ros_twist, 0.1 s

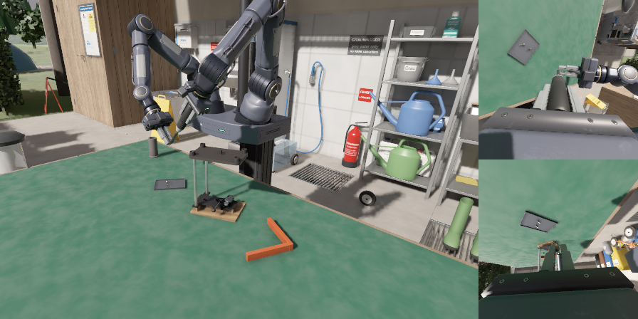R 419 2 140, -1 69 -73, -100 0 1, 11. L 420 122 262, 0 -64 -77, 0 -77 64, 33. Base. Camera 1046 920 501, -70 -61 -37, -66 75 3

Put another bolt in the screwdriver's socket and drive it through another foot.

right_twist: {linear: {x: -0.001, y: -0.021, z: 0.014}, angular: {x: 0.00, y: 0.00, z: 0.00}}
right_gripper: {position: 0.011}
left_twist: {linear: {x: 0.000, y: 0.000, z: 0.000}, angular: {x: 0.00, y: 0.00, z: 0.00}}
left_gripper: {position: 0.000}
cmd_vel: {linear: {x: 0.000, y: 0.000}, angular: {z: 0.00}}
